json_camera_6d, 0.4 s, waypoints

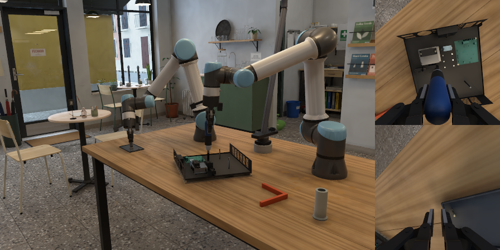R -326 114 1891, 12 97 -21, -17 22 96, 13. L 101 11 1512, -4 97 22, -3 -22 97, 32. Camera 567, -3 -97 -22
{"right": {"position": [-0.326, 0.114, 1.891], "rotation": [-0.979, 0.077, -0.189, -0.167, 0.224, 0.960], "gripper": 0.013}, "left": {"position": [0.101, 0.011, 1.512], "rotation": [-0.999, -0.037, -0.037, -0.028, -0.225, 0.974], "gripper": 0.032}}

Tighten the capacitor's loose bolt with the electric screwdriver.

{"right": {"position": [-0.326, 0.122, 1.895], "rotation": [-0.958, 0.095, -0.272, -0.245, 0.231, 0.942], "gripper": 0.013}, "left": {"position": [0.101, -0.040, 1.497], "rotation": [-0.999, -0.037, -0.037, -0.028, -0.224, 0.974], "gripper": 0.000}}
